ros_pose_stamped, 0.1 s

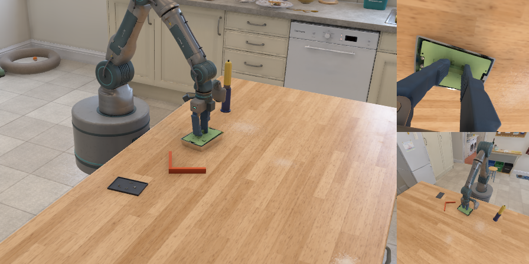R 474 -49 46, 0 7 -100, 17 98 7, 28. Base. Camera 1198 -1686 914, -37 82 -44, 90 43 3
pose: {position: {x: 0.4744, y: -0.0490, z: 0.0455}, orientation: {x: -0.088, y: -0.996, z: -0.033, w: 0.001}}
gripper: {position: 0.0282}
base: {forward: 0.0000, left: 0.0000, turn_left: 0.000}

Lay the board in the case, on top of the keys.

pose: {position: {x: 0.4741, y: -0.0492, z: 0.0394}, orientation: {x: -0.088, y: -0.996, z: -0.032, w: 0.002}}
gripper: {position: 0.0223}
